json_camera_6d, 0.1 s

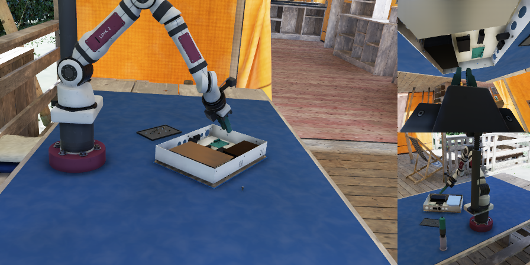R 91 -16 1316, 29 51 81, -67 -50 55, 11. Camera 557, 8 -93 -35
{"arm": {"position": [0.091, -0.016, 1.316], "rotation": [-0.686, 0.700, -0.202, -0.669, -0.497, 0.553], "gripper": 0.011}}

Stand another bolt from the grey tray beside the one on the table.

{"arm": {"position": [0.073, -0.039, 1.363], "rotation": [-0.697, 0.636, -0.331, -0.699, -0.500, 0.512], "gripper": 0.012}}
